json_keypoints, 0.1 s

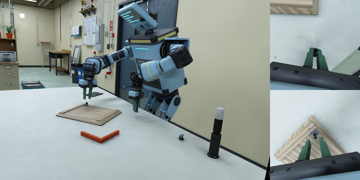R 573 -4 80, 3 -7 -100, -100 -9 -3, 26. L 344 253 46, -1 0 -100, -91 -41 1, 11. Base. Camera 1025 1247 419, -55 -81 -20, -84 55 6
{"right": {"points": [569.0, 4.6, 200.0, 596.1, -2.3, 81.0, 550.0, -6.3, 79.8]}, "left": {"points": [345.3, 252.4, 166.3, 330.2, 246.4, 46.4, 358.7, 259.3, 46.2]}, "base": [0.0, 0.0, 0.000]}

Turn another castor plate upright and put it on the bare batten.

{"right": {"points": [569.2, 4.6, 199.9, 596.2, -2.3, 80.9, 550.1, -6.3, 79.6]}, "left": {"points": [390.8, 254.7, 174.7, 382.2, 248.4, 54.8, 397.4, 261.4, 54.7]}, "base": [0.2, 0.1, 0.000]}
